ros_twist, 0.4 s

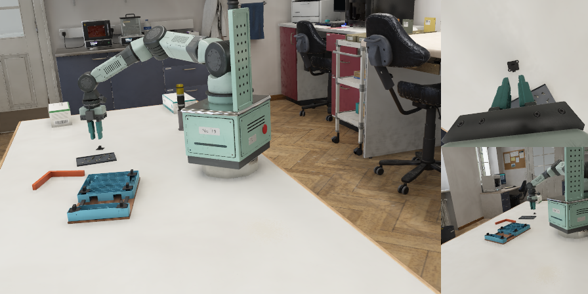R 618 -11 823, 0 -1 -100, -91 -40 0, 20. Camera -783 1411 1347, 48 -83 -30, -87 -48 -6

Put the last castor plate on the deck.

twist: {linear: {x: 0.004, y: -0.006, z: -0.020}, angular: {x: 0.00, y: 0.00, z: 0.00}}
gripper: {position: 0.020}
